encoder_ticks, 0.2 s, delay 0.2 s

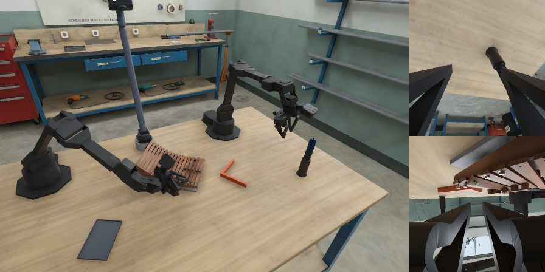R joints 42 42 80 84 52 -113, 401 48 76, -16 91 -39, -99 -17 0, 14. L joints 3 10 76 -11 85 18, 502 487 236, 16 18 -97, -27 95 13, 57. Camera 1048 -253 751, -72 43 -54, 49 87 4
2524,2522,2958,3007,2635,762,14,2078,2162,2913,1927,3018,2250,57

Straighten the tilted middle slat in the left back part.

2524,2522,2958,3007,2635,762,14,2209,2096,3051,1899,2965,2075,35
